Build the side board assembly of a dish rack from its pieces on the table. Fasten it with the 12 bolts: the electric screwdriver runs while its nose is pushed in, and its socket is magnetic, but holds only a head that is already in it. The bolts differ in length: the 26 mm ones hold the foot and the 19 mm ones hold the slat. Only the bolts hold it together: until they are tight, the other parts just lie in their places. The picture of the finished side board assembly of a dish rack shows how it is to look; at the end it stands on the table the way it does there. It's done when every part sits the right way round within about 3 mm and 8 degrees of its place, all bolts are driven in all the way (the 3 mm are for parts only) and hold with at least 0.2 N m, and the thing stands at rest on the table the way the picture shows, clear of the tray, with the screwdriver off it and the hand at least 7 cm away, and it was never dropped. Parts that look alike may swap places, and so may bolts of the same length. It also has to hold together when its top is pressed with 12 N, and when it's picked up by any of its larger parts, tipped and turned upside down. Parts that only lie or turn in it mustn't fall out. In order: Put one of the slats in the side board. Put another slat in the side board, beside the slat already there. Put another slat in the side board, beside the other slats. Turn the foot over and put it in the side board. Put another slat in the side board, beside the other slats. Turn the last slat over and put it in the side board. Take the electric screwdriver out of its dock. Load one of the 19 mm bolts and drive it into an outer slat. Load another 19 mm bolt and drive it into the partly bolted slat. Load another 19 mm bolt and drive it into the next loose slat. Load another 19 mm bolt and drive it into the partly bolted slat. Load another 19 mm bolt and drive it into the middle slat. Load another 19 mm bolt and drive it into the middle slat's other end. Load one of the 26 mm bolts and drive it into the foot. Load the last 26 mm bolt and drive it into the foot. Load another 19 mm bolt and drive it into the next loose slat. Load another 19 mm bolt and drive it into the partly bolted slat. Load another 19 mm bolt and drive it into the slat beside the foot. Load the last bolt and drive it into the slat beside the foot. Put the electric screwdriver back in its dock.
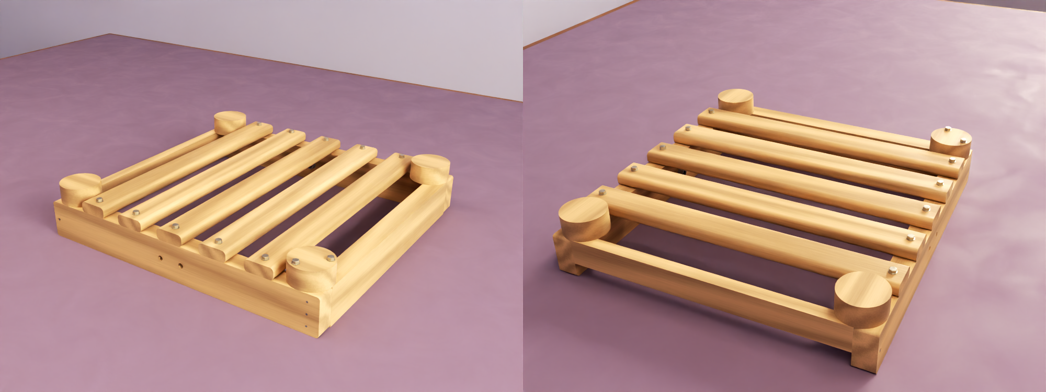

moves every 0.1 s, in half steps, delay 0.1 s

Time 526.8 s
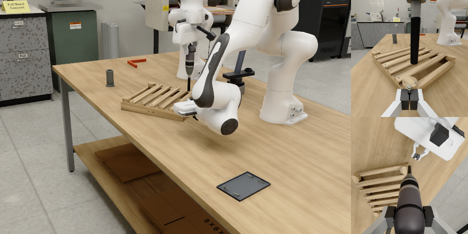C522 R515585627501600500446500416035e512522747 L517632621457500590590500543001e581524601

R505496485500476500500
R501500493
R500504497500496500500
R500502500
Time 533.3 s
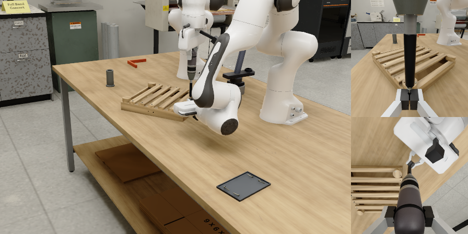C522 R517589620501600500459500409035e512531740 L517632621457500590590500543001e581524601

R500502500
R500502500
R499504502
R500508500
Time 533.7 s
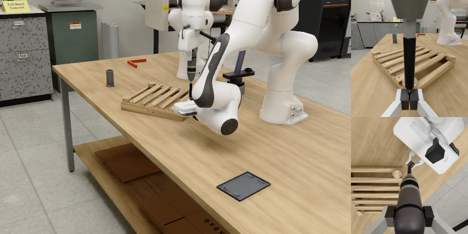C522 R517590620501600500459500409035e512531740 L517633621457500590590500543001e581524601

R500510500
R501512498
R501512498
hold
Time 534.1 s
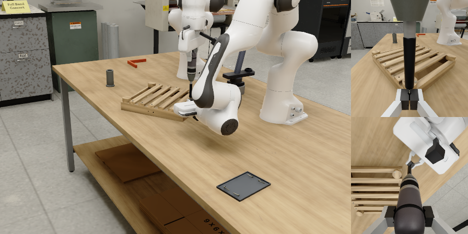C522 R517591620501600500459500409035e512531740 L517633621457500590590500543001e581524601

hold
R500500500
R500494500
hold
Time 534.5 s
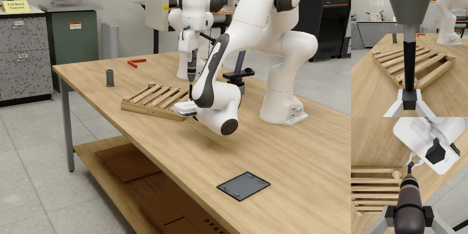C522 R517590620501600500459500409035e512531740 L517633621457500590590500543000e581524601

hold
hold
hold
hold
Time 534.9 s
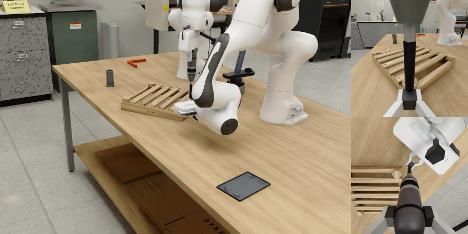C522 R517590620501600500459500409035e512531740 L517632621457500590590500543000e581524601

hold
hold
hold
hold
hold
